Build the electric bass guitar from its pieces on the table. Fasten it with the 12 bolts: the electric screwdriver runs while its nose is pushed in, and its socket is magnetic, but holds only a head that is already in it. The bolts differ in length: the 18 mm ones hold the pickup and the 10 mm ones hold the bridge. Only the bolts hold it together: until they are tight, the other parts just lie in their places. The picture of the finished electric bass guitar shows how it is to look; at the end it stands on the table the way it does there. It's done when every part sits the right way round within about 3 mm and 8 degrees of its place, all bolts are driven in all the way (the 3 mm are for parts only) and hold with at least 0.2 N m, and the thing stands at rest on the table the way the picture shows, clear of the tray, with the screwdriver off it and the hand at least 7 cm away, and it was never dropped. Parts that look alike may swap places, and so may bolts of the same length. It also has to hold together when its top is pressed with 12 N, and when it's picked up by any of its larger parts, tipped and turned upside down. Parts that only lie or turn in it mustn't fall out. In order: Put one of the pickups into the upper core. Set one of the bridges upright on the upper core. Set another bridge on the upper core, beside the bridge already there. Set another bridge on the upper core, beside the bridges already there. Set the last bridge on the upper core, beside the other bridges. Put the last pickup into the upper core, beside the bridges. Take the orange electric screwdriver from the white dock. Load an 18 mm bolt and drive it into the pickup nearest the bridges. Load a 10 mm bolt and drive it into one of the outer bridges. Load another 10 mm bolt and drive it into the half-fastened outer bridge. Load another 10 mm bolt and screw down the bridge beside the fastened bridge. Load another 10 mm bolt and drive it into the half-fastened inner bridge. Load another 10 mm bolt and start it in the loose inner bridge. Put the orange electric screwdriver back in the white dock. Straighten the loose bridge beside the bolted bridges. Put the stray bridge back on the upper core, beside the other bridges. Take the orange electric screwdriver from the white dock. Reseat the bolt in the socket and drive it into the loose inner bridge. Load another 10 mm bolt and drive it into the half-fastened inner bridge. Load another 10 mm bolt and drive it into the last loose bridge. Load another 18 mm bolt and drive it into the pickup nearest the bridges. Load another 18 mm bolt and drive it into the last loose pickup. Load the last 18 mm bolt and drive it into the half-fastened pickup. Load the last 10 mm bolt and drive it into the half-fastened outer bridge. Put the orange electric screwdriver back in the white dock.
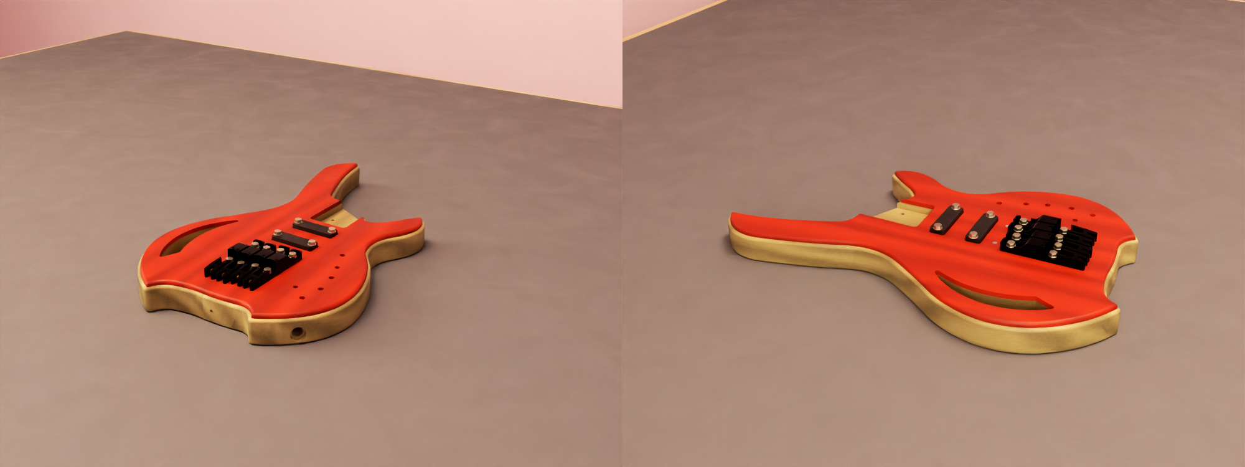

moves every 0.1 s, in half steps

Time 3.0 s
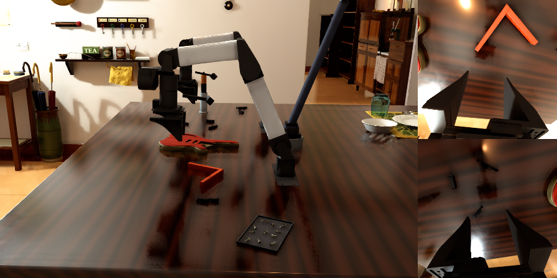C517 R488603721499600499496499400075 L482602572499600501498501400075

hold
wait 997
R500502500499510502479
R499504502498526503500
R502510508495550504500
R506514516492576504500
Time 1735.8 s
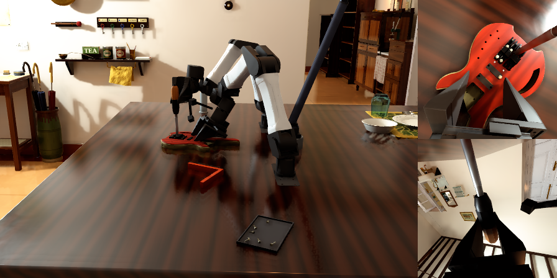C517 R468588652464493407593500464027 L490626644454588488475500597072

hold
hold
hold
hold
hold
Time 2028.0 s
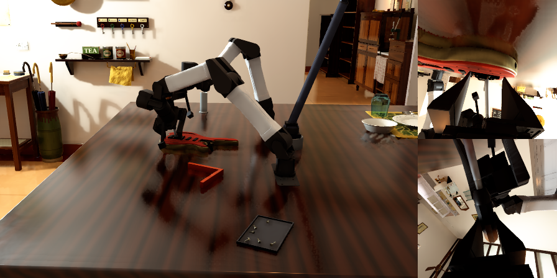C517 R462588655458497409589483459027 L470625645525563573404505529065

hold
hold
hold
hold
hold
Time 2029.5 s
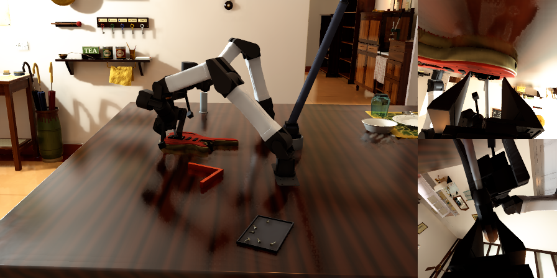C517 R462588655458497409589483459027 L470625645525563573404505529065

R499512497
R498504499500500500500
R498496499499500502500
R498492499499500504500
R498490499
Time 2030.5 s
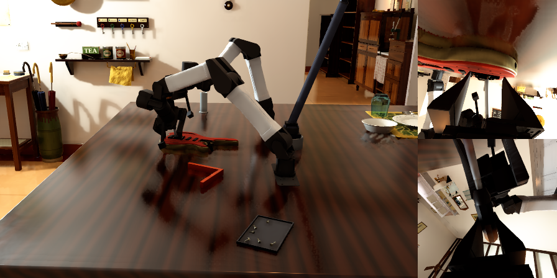C517 R462587655458497409590484459027 L470625645525563573404505529065

R503488495
R503486495504504515500
R503486495
R503484495504504515500
R502484497
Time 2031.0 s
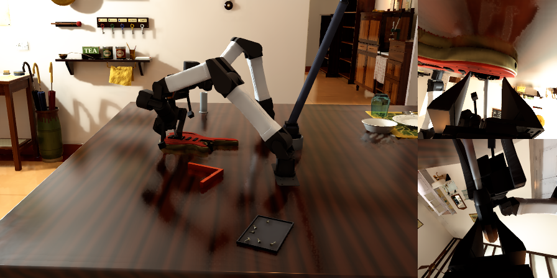C517 R464587654458497409590489458027 L470625645525563573404505529065

R504484498503502514500
R504482498503502514500
R505482496503502514500
R505480496503502514500
R504480498503502514500
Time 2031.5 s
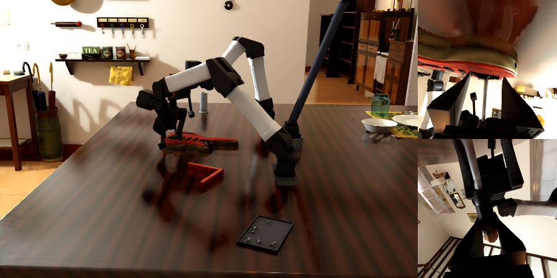C517 R465586654458498409590493458027 L470625645525563573404505529065

R504480498503502514500
R504478498
R504478498503502514500
R504480498
R504482498503502514500
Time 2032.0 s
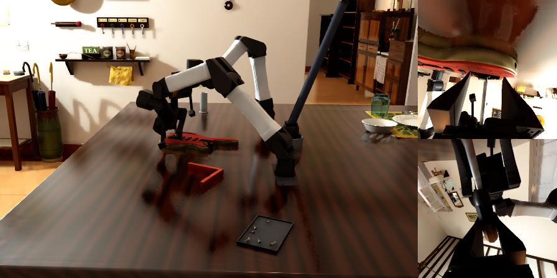C517 R467585653458498409591498458027 L470625645525563573404505529065

R504482498
R504482498501502513500
R502480497501502513500
R501480498
R501480498
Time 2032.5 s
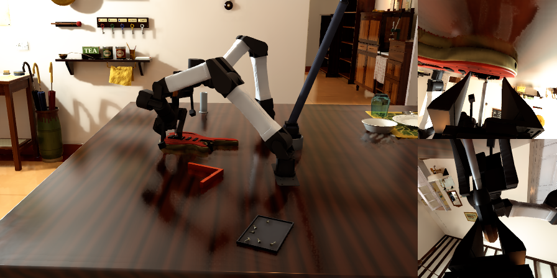C517 R468584652458498409591501458027 L470625645525563573404505529065

hold
hold
R497486501
hold
hold
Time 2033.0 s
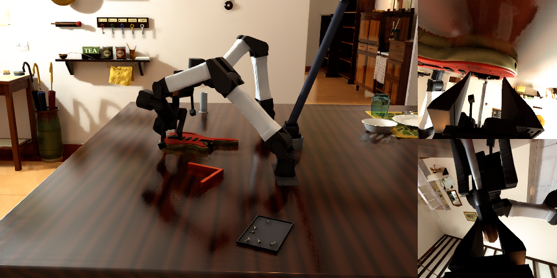C517 R468584652458498409591502458027 L470625645525563573404505529065

R497486501499500509500
hold
hold
hold
hold
hold
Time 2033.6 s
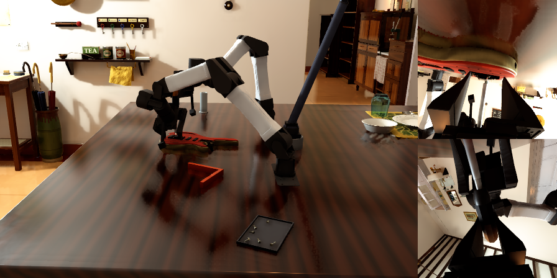C517 R468584652458498409591502458027 L470625645525563573404505529065

hold
hold
hold
hold
hold
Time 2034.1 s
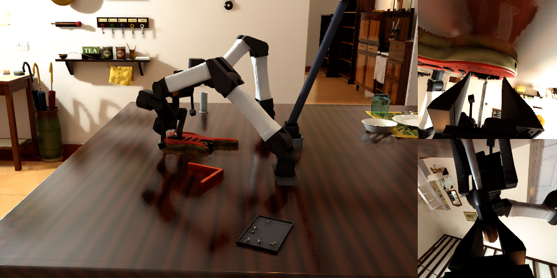C517 R468584652458498409591502458027 L470625645525563573404505529065

hold
hold
hold
hold
hold
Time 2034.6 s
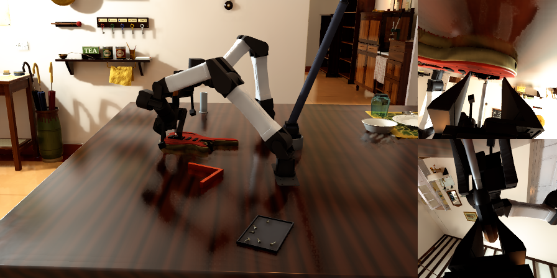C517 R468584652458498409591502458027 L470625645525563573404505529065

hold
hold
hold
hold
hold
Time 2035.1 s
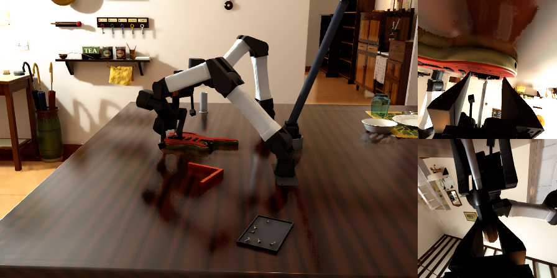C517 R468584652458498409591502458027 L470625645525563573404505529065

hold
hold
hold
hold
hold
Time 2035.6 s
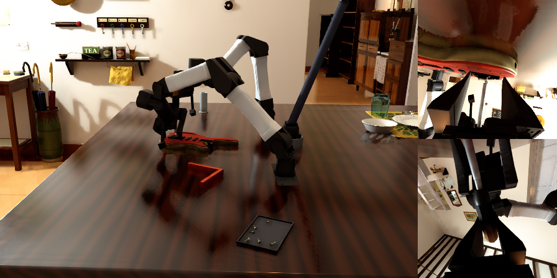C517 R468584652458498409591502458027 L470625645525563573404505529065

hold
hold
hold
hold
hold
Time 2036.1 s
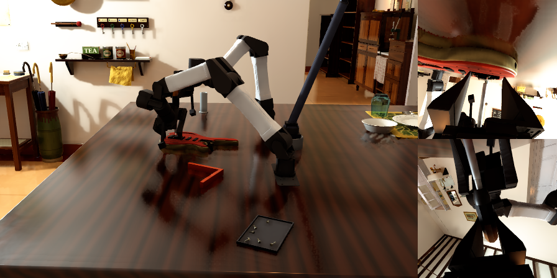C517 R468584652458498409591502458027 L470625645525563573404505529065

hold
hold
hold
hold
hold
